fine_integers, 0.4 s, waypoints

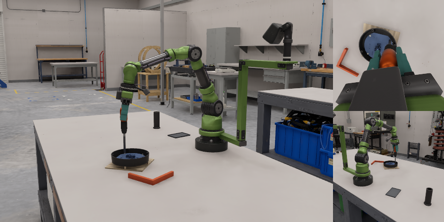R 477 18 206, 17 -5 -99, -26 -97 0, 36. Camera 932 1552 513, -39 -90 -17, -92 40 0
47725,1814,20595,30805,-4049,2674,3580

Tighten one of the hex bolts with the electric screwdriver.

47703,1875,19823,30824,-4046,2637,0
